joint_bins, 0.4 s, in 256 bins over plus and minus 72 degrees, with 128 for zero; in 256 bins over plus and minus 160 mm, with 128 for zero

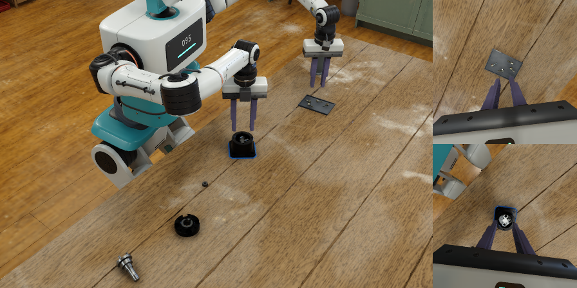R joints 104 19 -96 111 -78 84 -30, 358 -24 97, 0 0 -100, 86 51 0, 44. L joints 118 60 -124 97 -77 80 -27, 466 361 74, 0 1 -100, -86 -50 -1, 26. Torso joints 247. Base. Camera 850 -1059 982, -38 67 -64, 87 49 0

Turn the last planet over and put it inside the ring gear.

132 134 131 131 134 132 138 95 128 128 128 128 128 128 128 52 128 128 128 128
